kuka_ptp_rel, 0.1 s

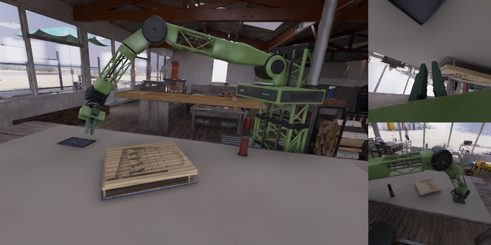R joints 10 74 69 61 61 10, 1053 6 77, 9 75 -65, -87 -26 -41, 12. Torso joints 816. Base. Camera 903 908 379, -32 -91 -26, -95 32 5

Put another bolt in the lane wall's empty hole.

PTP_REL {A1 0.73, A2 0.82, A3 -1.50, A4 0.71, A5 0.89, A6 3.44}
